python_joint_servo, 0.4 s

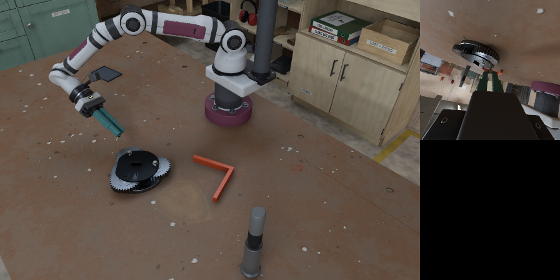R joints 30 70 59 -5 122 -26, 399 -66 85, -24 82 -52, -88 -41 -25, 10. Camera 737 746 758, -50 -57 -65, -75 66 0
arm.servo_j([0.528, 1.220, 1.034, -0.095, 2.131, -0.459])
arm.gripper.move(0.010)

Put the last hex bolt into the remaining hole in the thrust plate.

arm.servo_j([0.375, 1.375, 0.857, 0.064, 2.280, -0.216])
arm.gripper.move(0.000)
